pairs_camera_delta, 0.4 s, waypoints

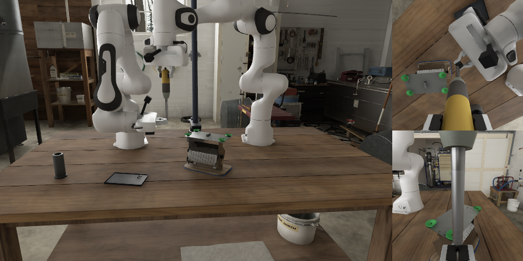R -129 -38 1117, 100 -2 9, 9 27 -96, 2. L -120 -221 1067, 0 96 27, -84 -15 52, 32. Camera 473, 1 -96 -27

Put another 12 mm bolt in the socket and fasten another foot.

R: position x=-2 y=-1 z=-1 rotation rx=-0.8 ry=-2.1 rz=+7.5 grip=+1 | L: position x=+0 y=+1 z=+0 rotation rx=-0.1 ry=+14.3 rz=+4.1 grip=-31
